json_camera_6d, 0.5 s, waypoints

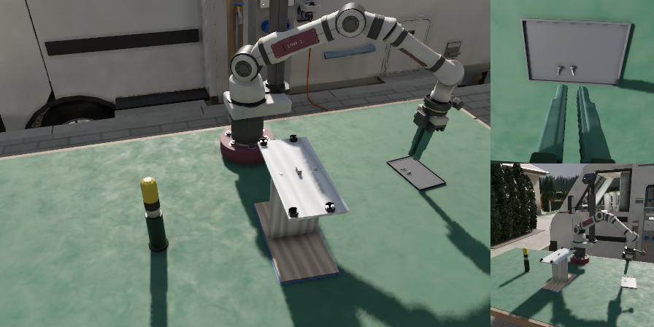R 481 -28 1189, -13 80 58, 32 59 -74, 11. Camera 745, 0 -81 -58
{"arm": {"position": [0.481, -0.028, 1.189], "rotation": [0.940, -0.087, 0.329, 0.316, 0.588, -0.745], "gripper": 0.011}}

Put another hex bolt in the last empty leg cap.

{"arm": {"position": [0.491, 0.013, 1.229], "rotation": [0.996, -0.053, 0.077, 0.093, 0.579, -0.810], "gripper": 0.011}}
